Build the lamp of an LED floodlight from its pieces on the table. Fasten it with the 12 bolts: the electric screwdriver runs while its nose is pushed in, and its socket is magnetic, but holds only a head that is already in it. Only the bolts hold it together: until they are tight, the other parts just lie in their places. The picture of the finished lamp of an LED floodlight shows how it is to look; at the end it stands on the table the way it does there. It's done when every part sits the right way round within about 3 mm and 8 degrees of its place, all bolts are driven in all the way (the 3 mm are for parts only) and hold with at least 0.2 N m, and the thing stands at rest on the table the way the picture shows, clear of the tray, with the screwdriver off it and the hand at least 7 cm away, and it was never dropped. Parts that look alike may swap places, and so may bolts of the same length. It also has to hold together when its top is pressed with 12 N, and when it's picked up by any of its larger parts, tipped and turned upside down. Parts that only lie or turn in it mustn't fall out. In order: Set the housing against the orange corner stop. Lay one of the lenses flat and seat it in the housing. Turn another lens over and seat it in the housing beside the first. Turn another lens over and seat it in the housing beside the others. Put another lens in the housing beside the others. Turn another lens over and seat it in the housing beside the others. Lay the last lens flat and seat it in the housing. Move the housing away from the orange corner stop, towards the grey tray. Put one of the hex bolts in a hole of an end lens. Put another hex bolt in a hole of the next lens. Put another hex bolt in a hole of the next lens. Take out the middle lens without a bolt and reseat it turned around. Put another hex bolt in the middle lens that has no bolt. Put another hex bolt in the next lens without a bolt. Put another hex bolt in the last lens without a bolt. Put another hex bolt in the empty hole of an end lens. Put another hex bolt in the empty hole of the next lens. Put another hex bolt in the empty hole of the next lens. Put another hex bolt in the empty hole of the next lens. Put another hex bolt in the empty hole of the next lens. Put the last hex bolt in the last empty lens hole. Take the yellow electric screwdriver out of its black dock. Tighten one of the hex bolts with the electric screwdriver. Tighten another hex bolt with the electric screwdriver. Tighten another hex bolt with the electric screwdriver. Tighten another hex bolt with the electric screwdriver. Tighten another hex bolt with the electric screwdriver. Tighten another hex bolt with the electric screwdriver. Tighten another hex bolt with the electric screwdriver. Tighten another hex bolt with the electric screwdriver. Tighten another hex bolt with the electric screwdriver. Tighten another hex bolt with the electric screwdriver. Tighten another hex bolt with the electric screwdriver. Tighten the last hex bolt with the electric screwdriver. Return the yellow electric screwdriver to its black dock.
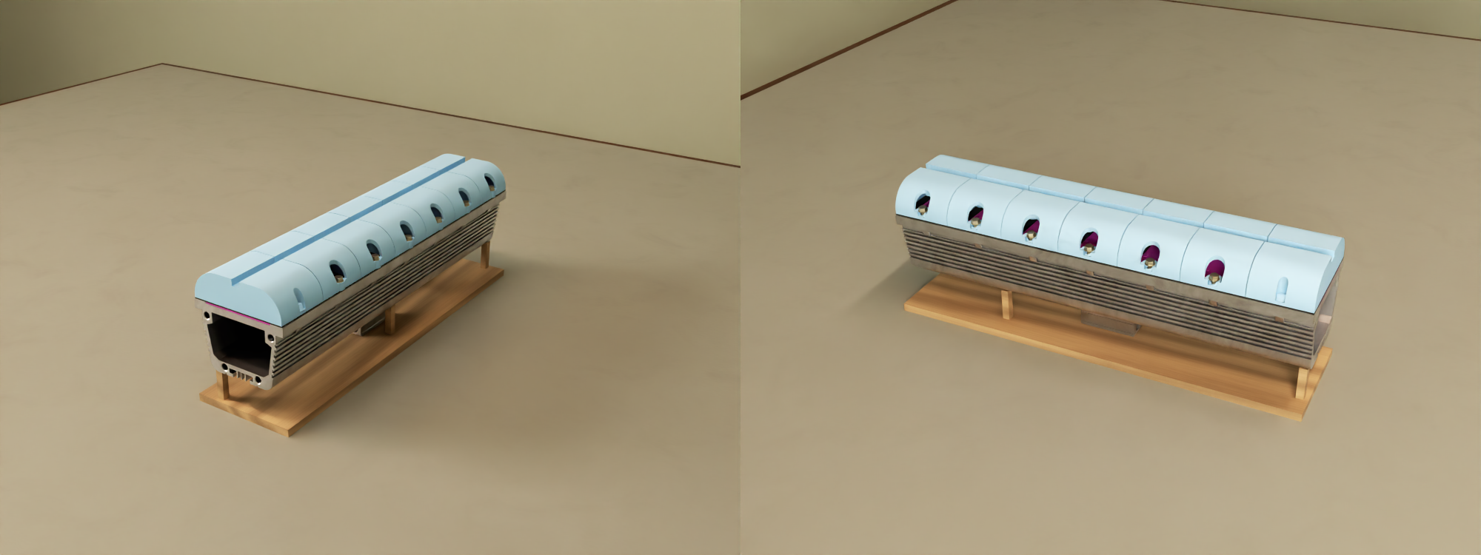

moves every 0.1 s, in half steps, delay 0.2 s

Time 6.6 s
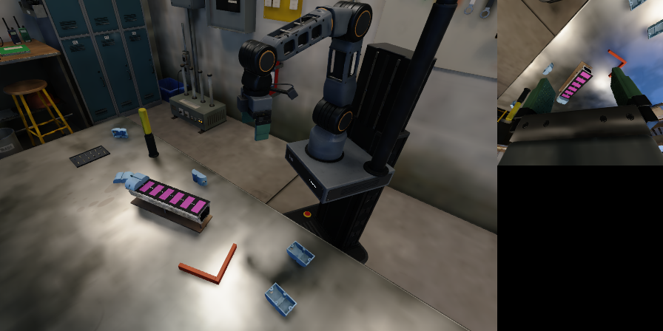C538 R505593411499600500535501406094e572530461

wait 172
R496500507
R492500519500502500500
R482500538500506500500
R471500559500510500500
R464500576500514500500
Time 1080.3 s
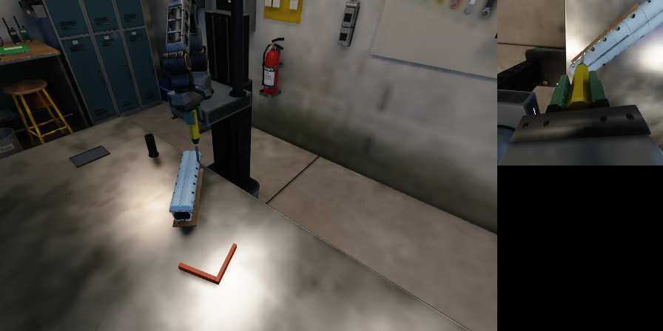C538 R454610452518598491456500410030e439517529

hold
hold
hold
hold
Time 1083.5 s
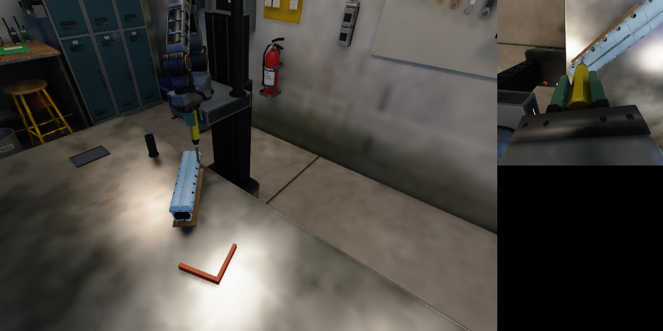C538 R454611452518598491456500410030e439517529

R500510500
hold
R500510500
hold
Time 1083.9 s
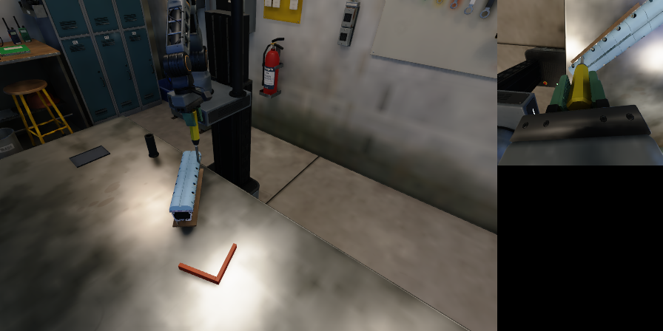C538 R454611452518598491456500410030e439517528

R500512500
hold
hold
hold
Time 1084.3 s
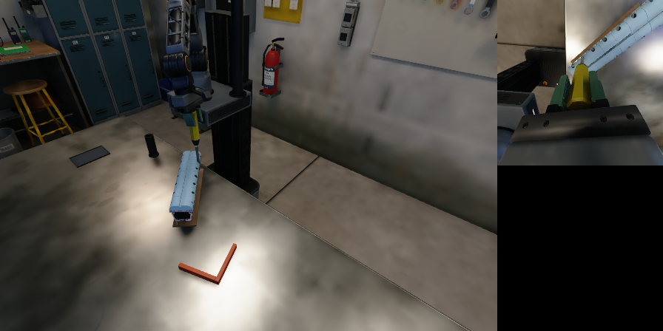C538 R454611452518598491456500410030e439517528

hold
hold
hold
hold
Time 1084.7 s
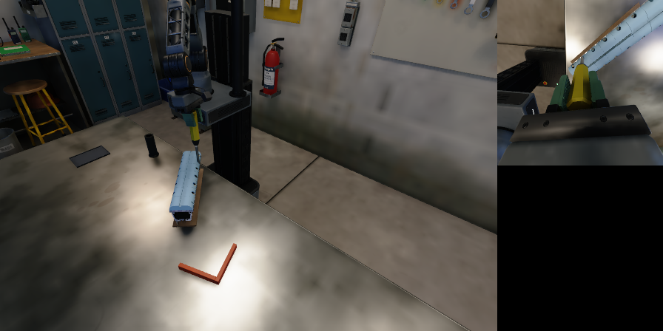C538 R454611452518598491456500410030e439517528

R500512500
hold
hold
hold
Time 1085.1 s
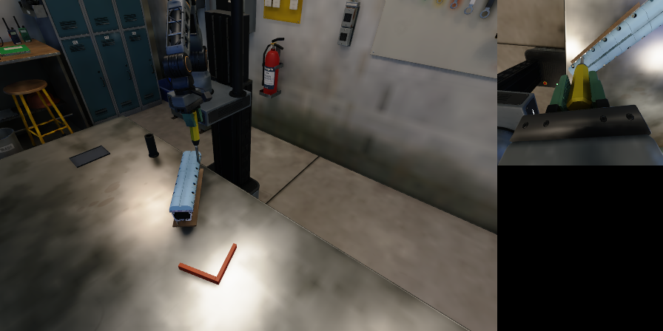C538 R454611452518598491456500410030e439517528

hold
hold
hold
R500512500
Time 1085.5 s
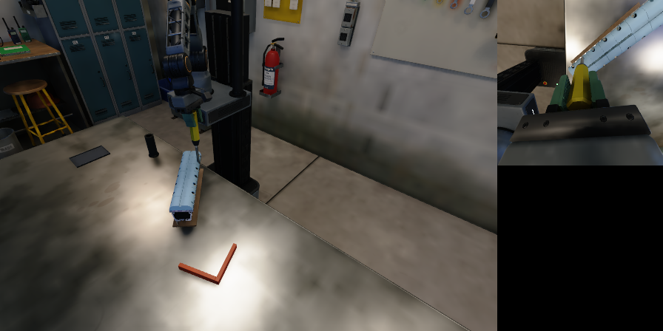C538 R453612452518598491456500410030e439517528

hold
hold
hold
hold
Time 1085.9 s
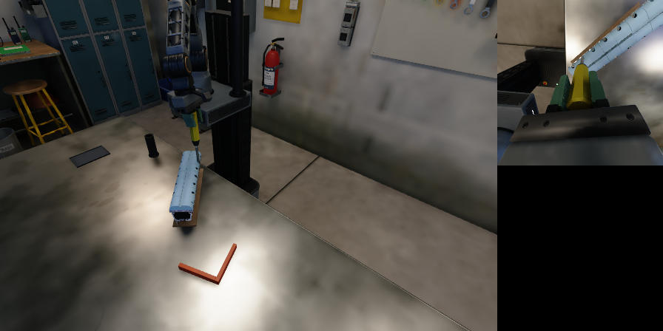C538 R453612452518598491456500410030e439517528

hold
hold
R500512500
hold
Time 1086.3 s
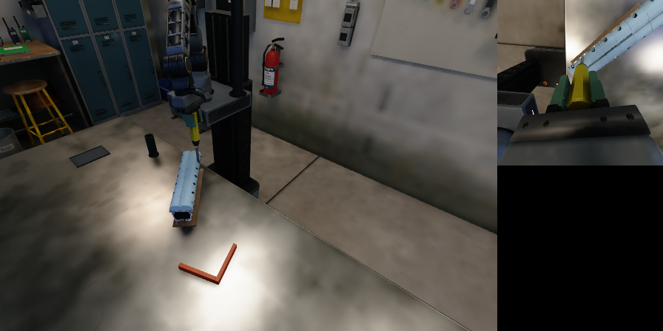C538 R454612452518598491456500410030e439517528

hold
hold
hold
hold
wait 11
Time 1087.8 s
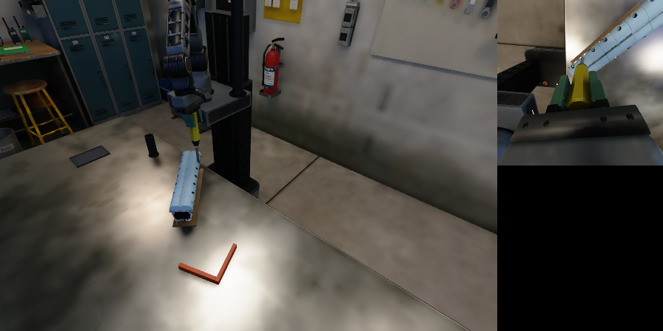C538 R453612452518598491456500410030e439517528

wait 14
R500510500
R500500500
R500486500
R501472503
R501464510
R498472535
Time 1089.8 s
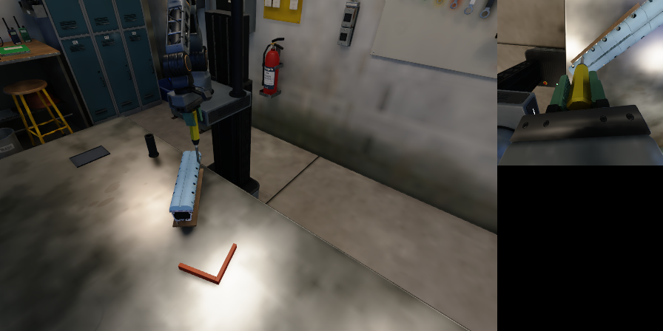C538 R454609452518598491455500410030e439516530

R495490554
R496500550
R498504532
R500504514
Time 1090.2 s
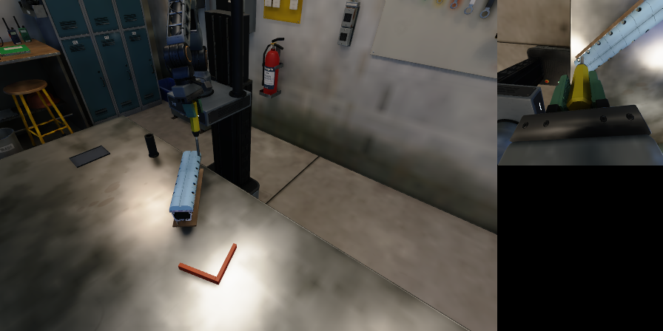C538 R453606462518598490455499410030e439513538

hold
hold
hold
hold
hold
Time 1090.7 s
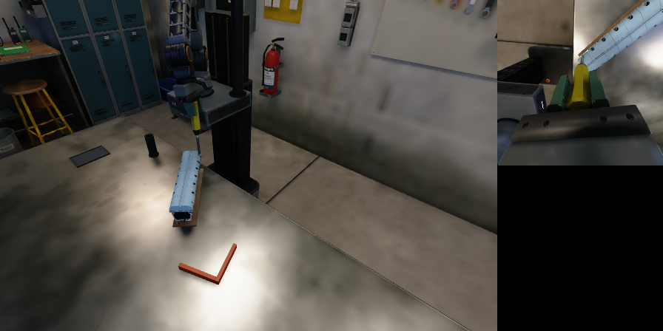C538 R453607463518598491456499410030e439512539

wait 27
R499504502
R499510502
R500512500
R500508500
R499506502
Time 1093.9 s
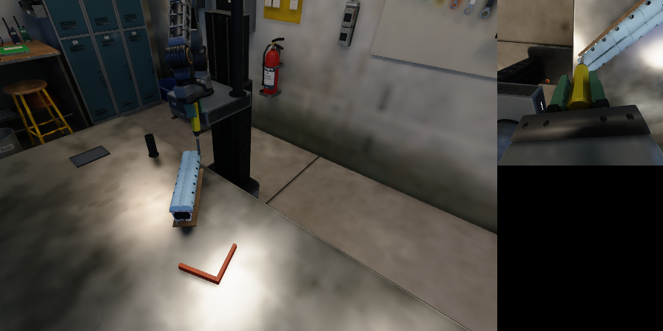C538 R453609463518598490456499410030e439513538

R499508502
R500512500
R500512500
hold
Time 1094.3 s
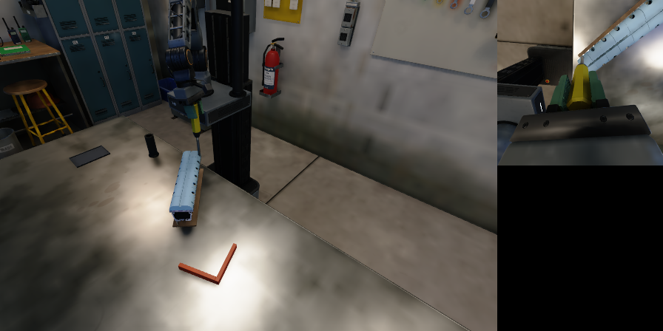C538 R453610463518598490455499410030e439513538

hold
hold
hold
hold
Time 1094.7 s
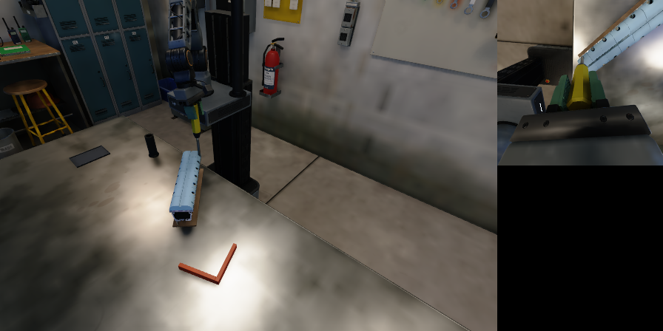C538 R453610463518598491455499410030e439513537

hold
hold
hold
hold
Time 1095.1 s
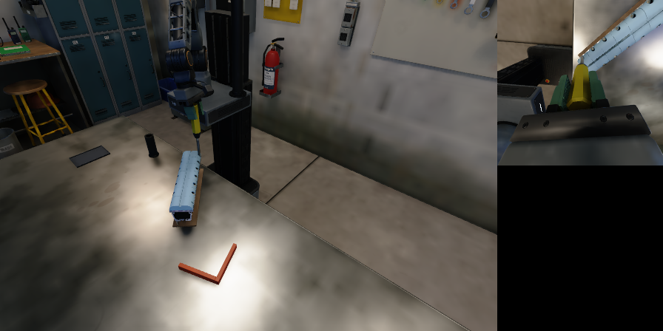C538 R453610463518598491456500410030e439513537

hold
hold
hold
hold
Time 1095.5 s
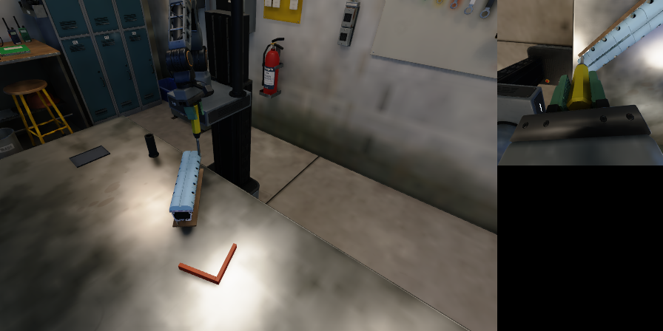C538 R453610463518598491456500410030e439513537

hold
hold
hold
hold
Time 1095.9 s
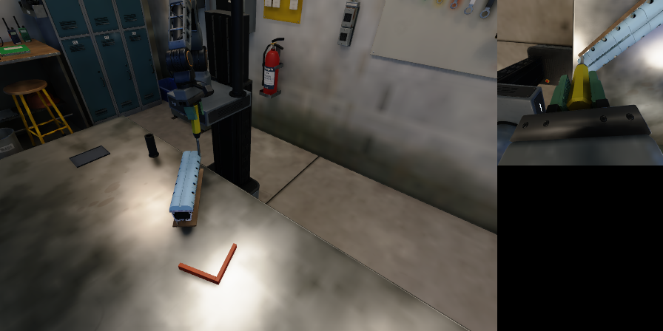C538 R453610463518598491455500410030e439513537

hold
hold
hold
hold
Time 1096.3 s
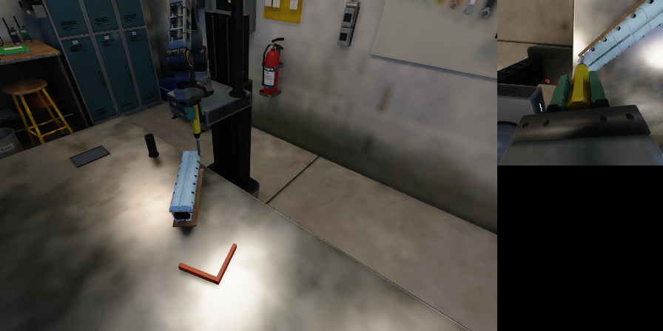C538 R453610463518598491455500410030e439513537

hold
hold
hold
hold
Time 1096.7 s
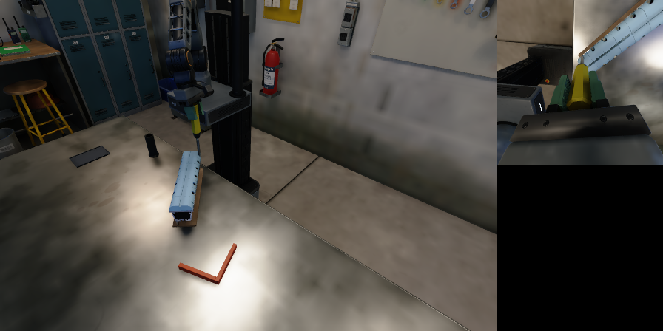C538 R453610463518598491455500410030e439513537

hold
hold
hold
hold
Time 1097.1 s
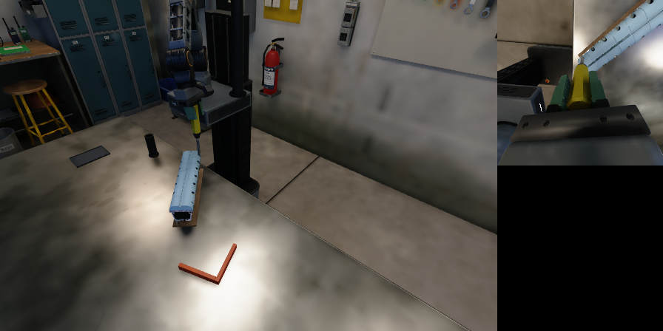C538 R453610463518598491455500410030e439513537

hold
R500508500
hold
R500508500
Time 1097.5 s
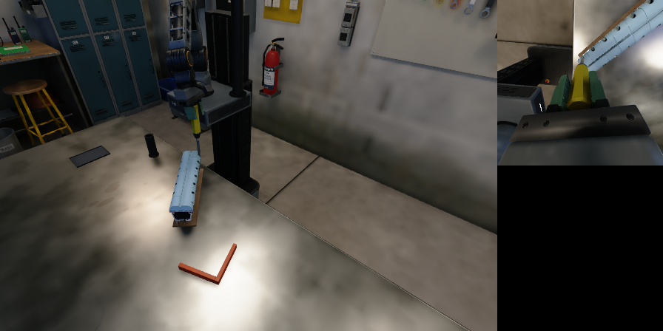C538 R453611463518598491456500410030e439513537

R500510500
hold
hold
R500508500
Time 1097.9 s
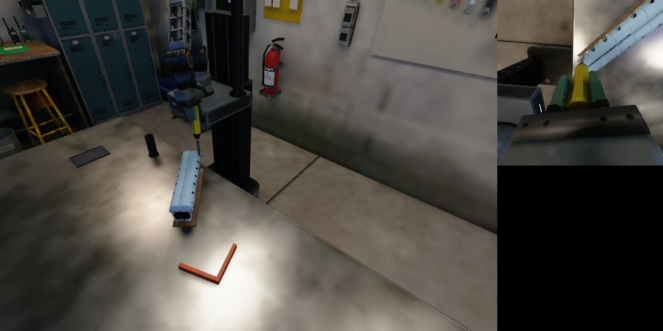C538 R453611463518598491455500410030e439513537

R500510500
hold
R500510500
hold
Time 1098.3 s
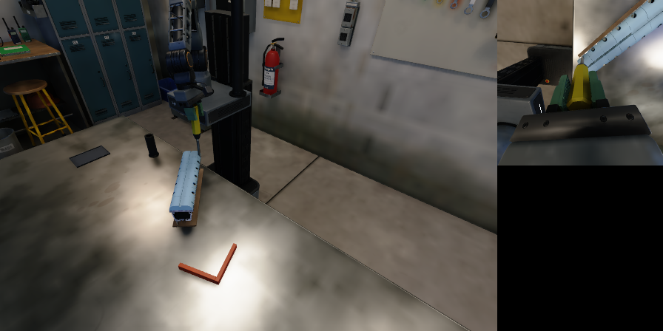C538 R453611463518598491455500410030e439513537

R500510500
R500512500
hold
R500510500
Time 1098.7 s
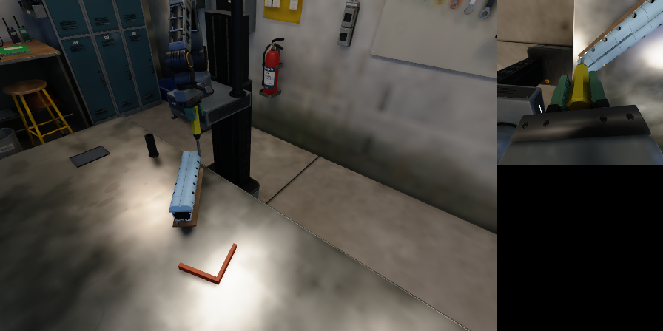C538 R453611463518598491455500410030e439513537

hold
R500510500
hold
R500510500
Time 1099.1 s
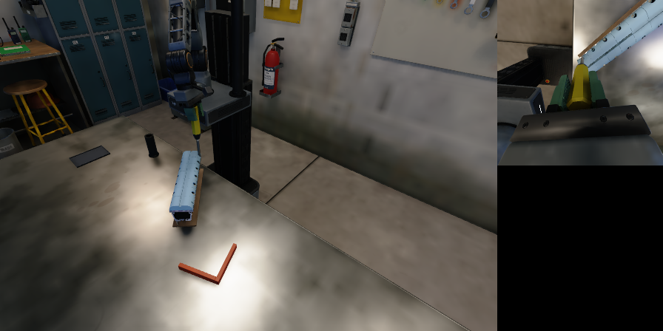C538 R453612463518598491455500410030e439513536

R500512500
hold
hold
R500510500
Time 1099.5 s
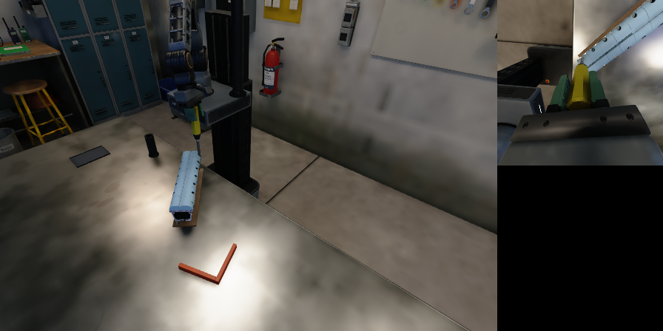C538 R453612463518598491455500410030e439513536

hold
R500510500
hold
R500512500
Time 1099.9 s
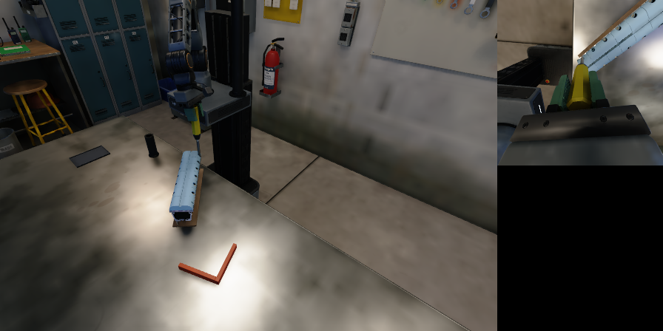C538 R453612463518598491456500410030e439513536

hold
hold
hold
R500510500
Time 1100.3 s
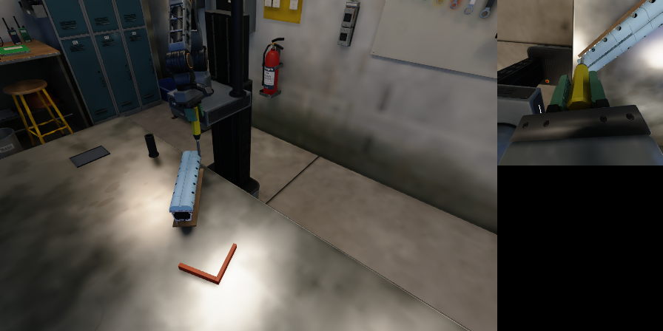C538 R453612463518598491455500410030e439513536

hold
hold
R500512500
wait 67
R500510500
R500500500
R500488500
R499474502
R492462504
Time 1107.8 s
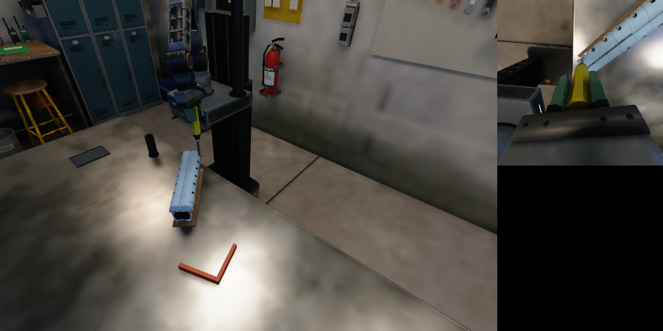C538 R453611463518598491455500410030e439513537

R477460513
R457470522
R437478533
R423482540
